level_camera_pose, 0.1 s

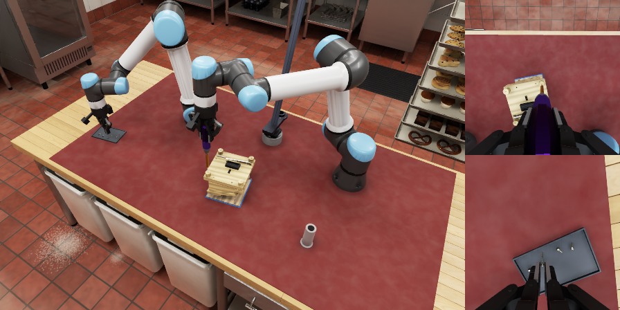R -607 1084 1290, 3 100 -1, -71 2 71, 6. L -83 803 931, -1 100 1, -85 -2 52, 30. Camera 1143, 1 70 72, 100 -2 0
R348771573503600499429502571006 L479701483499600501415498552030

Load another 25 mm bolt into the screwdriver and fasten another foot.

R348775573501600500428500570008 L479701483499600501415498552020
